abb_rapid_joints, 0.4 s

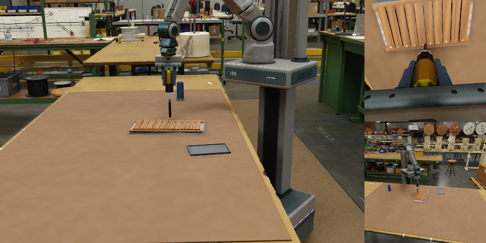R joints 44 38 26 113 -29 35 -35, 490 -186 190, 0 0 -100, 58 -81 0, 33. Torso joints 612. Base. Camera 1824 1027 547, -73 -62 -28, -65 76 -2
MoveAbsJ [44.4,38.3,26.5,112.8,-28.6,35.3,-34.8], vmax, fine, tool0;
g_MoveTo 33.3;
Set_torso [611.8];
Set_base [0.0,0.0,0.0];

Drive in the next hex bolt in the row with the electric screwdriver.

MoveAbsJ [43.4,38.8,25.6,114.1,-29.3,33.6,-33.6], vmax, fine, tool0;
g_MoveTo 23.3;
